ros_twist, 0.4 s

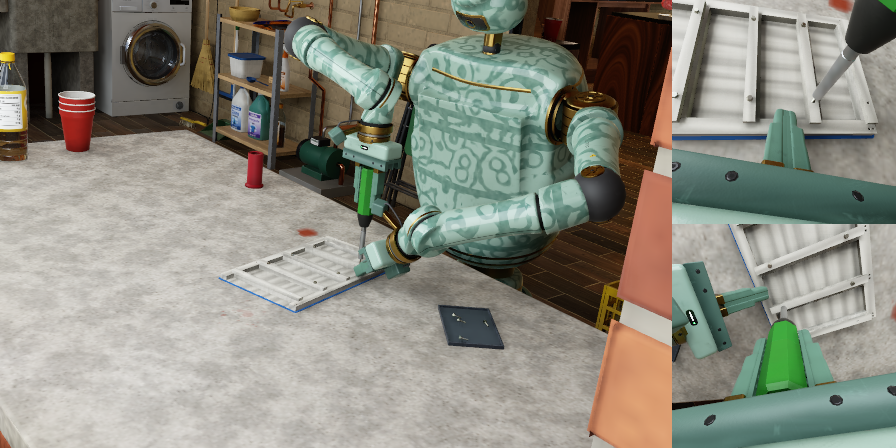R 471 0 915, 0 0 -100, 0 -100 0, 31. L 505 34 786, -6 -76 -64, -100 9 0, 0. Base. Camera 1642 1023 1415, -69 -64 -34, -70 70 9

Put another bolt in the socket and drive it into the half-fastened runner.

right_twist: {linear: {x: -0.001, y: 0.002, z: -0.006}, angular: {x: 0.00, y: 0.00, z: 0.00}}
right_gripper: {position: 0.021}
left_twist: {linear: {x: 0.000, y: 0.000, z: 0.000}, angular: {x: 0.00, y: 0.00, z: 0.00}}
left_gripper: {position: 0.000}
cmd_vel: {linear: {x: 0.000, y: 0.000}, angular: {z: 0.000}}
